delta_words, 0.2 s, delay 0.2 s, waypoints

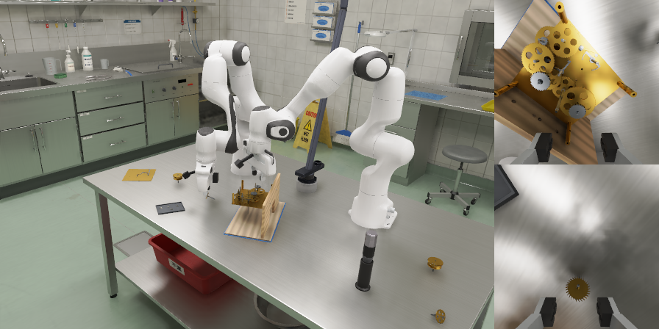R -159 812 1630, 0 100 1, 11 -1 99, 42. L 65 675 1505, 0 100 0, -50 0 86, 50. Camera 858, 1 39 92, 100 -3 0

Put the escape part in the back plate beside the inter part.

R down 23 away 1 ccw 1 L down 1 tipnear 1
